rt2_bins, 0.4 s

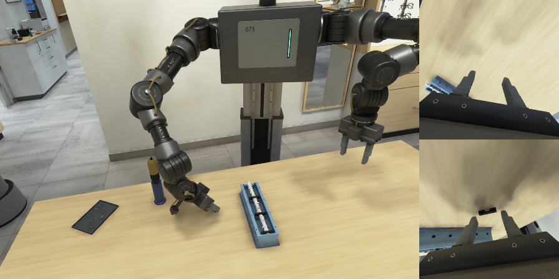R 441 -204 29, -44 40 -80, -68 -73 1, 52. L 400 270 227, 0 0 -100, 73 69 0, 60. Base. Camera 1174 -75 744, -85 -13 -51, -12 99 -7

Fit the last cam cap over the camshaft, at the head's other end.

0 127 129 132 75 73 137 123 128 128 128 128 128 128 115 128 128 128
